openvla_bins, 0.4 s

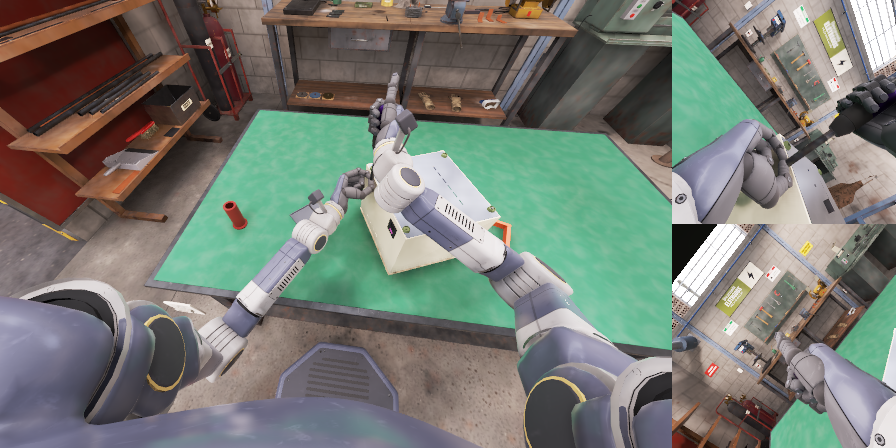R 60 -269 499, -66 -65 38, 75 -58 31, 0, tips 65 95 80, 22 34 65, 6 31 59, -11 27 52, -28 41 71. L 105 -123 610, 96 -27 7, 26 78 -56, 0, tips 17 -40 106, 20 -53 107, 7 -44 65, -10 -42 58, -21 -41 53. Base. Camera 1378, 0 -58 -82

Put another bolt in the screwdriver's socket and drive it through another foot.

121 137 118 133 88 83 0 128 128 128 128 128 128 128 128 128 128 128 128 128 128 128 128 128 128 128 128 128 0 128 128 128 128 128 128 128 128 128 128 128 128 128 128 128 128 128 128
